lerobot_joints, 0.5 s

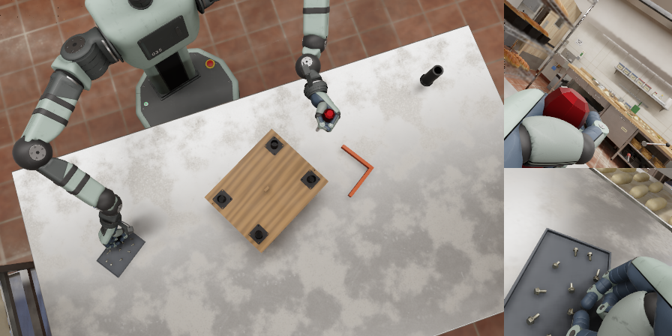R joints 112 56 30 94 47 29 41, 508 -481 12, 40 12 -91, 7 -99 -11, 0, tips 15 31 91, 16 48 92, 5 36 62, -8 34 55. L joints 136 52 22 114 -33 32 13, 613 199 368, 57 -82 6, -82 -57 -4, 0, tips 30 -53 87, 16 -29 61, 5 -28 61, -8 -25 57. Torso joints 677. Base. Camera 725 -89 1418, -13 8 -99, 55 83 0
{"right_j1.pos": 111.7, "right_j2.pos": 55.8, "right_j3.pos": 30.2, "right_j4.pos": 94.0, "right_j5.pos": 47.5, "right_j6.pos": 28.7, "right_j7.pos": 40.6, "right_grip.pos": 0, "right_thumb_x.pos": 14.7, "right_thumb_y.pos": 30.9, "right_thumb_z.pos": 90.6, "right_index_x.pos": 15.6, "right_index_y.pos": 47.9, "right_index_z.pos": 91.9, "right_middle_x.pos": 5.0, "right_middle_y.pos": 36.5, "right_middle_z.pos": 62.0, "right_ring_x.pos": -8.4, "right_ring_y.pos": 34.0, "right_ring_z.pos": 55.3, "left_j1.pos": 135.7, "left_j2.pos": 52.2, "left_j3.pos": 22.2, "left_j4.pos": 113.5, "left_j5.pos": -32.9, "left_j6.pos": 31.8, "left_j7.pos": 12.9, "left_grip.pos": 0, "left_thumb_x.pos": 29.8, "left_thumb_y.pos": -53.1, "left_thumb_z.pos": 86.8, "left_index_x.pos": 16.2, "left_index_y.pos": -29.0, "left_index_z.pos": 61.3, "left_middle_x.pos": 4.8, "left_middle_y.pos": -28.0, "left_middle_z.pos": 60.7, "left_ring_x.pos": -7.7, "left_ring_y.pos": -25.2, "left_ring_z.pos": 56.7, "t1.pos": 676.8, "forward.pos": 0.0, "left.pos": 0.0, "turn_left.pos": 0.0}

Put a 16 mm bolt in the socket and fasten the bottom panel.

{"right_j1.pos": 109.8, "right_j2.pos": 54.9, "right_j3.pos": 30.3, "right_j4.pos": 92.7, "right_j5.pos": 46.0, "right_j6.pos": 28.7, "right_j7.pos": 40.8, "right_grip.pos": 0, "right_thumb_x.pos": 14.6, "right_thumb_y.pos": 31.0, "right_thumb_z.pos": 90.7, "right_index_x.pos": 15.5, "right_index_y.pos": 48.0, "right_index_z.pos": 92.0, "right_middle_x.pos": 5.0, "right_middle_y.pos": 36.5, "right_middle_z.pos": 62.1, "right_ring_x.pos": -8.4, "right_ring_y.pos": 34.0, "right_ring_z.pos": 55.3, "left_j1.pos": 136.0, "left_j2.pos": 52.2, "left_j3.pos": 22.2, "left_j4.pos": 113.6, "left_j5.pos": -32.5, "left_j6.pos": 31.8, "left_j7.pos": 13.1, "left_grip.pos": 0, "left_thumb_x.pos": 28.3, "left_thumb_y.pos": -63.1, "left_thumb_z.pos": 79.7, "left_index_x.pos": 17.3, "left_index_y.pos": -37.8, "left_index_z.pos": 46.1, "left_middle_x.pos": 4.6, "left_middle_y.pos": -36.7, "left_middle_z.pos": 47.3, "left_ring_x.pos": -8.5, "left_ring_y.pos": -35.0, "left_ring_z.pos": 41.4, "t1.pos": 676.9, "forward.pos": 0.0, "left.pos": 0.0, "turn_left.pos": 0.0}
